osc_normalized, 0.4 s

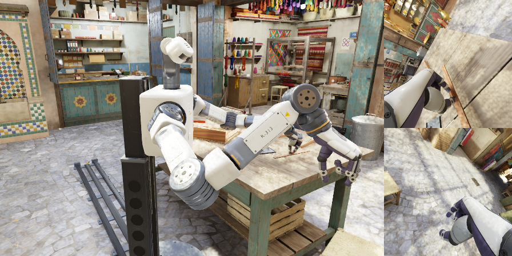R 561 -460 301, 0 0 -100, 97 -26 0, 21, tips 15 22 125, 15 72 125, 7 43 75, -10 40 66, -21 39 59. L 667 391 51, -13 23 -96, -86 -51 -1, 5, tips 16 -33 124, 15 -61 125, 6 -45 62, -10 -43 56, -22 -42 51. Base. Camera 283 -1094 609, -13 95 -28, 99 13 -1

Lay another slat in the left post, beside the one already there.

[0.000, 0.000, 0.000, 0.000, 0.000, 0.000, 0.57, 0.000, 0.000, 0.000, 0.000, 0.000, 0.000, 0.000, 0.000, 0.000, 0.000, 0.000, 0.000, 0.000, 0.000, 0.000, 0.000, 0.000, 0.065, 0.000, 0.000, 0.000, 1.00, -0.005, 0.008, 0.000, 0.000, 0.000, 0.000, 0.000, 0.000, 0.000, 0.000, 0.000, 0.000, 0.000, 0.000, 0.000, 0.000, 0.000, 0.000]
